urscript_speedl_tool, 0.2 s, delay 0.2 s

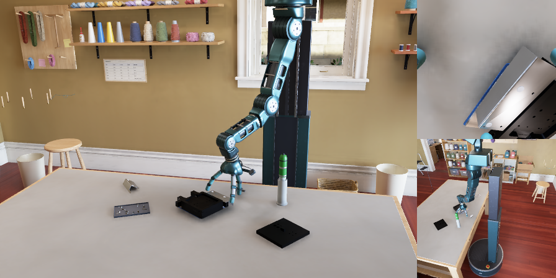R 59 747 1553, -22 96 -15, -71 -26 -65, 148, tips 0 -84 153, 75 43 151, -74 43 151. Base. Camera 1548, -1 30 95, 100 3 0

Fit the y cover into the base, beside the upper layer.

speedl(in_tool([-0.002, 0.018, -0.061, 0.00, 0.00, 0.00]), a=5)
rq_move(0)
set_thumb([0.000, 0.000, 0.000])
set_index([0.000, 0.000, 0.000])
set_middle([0.000, 0.000, 0.000])
set_base([0.000, 0.000, 0.00])
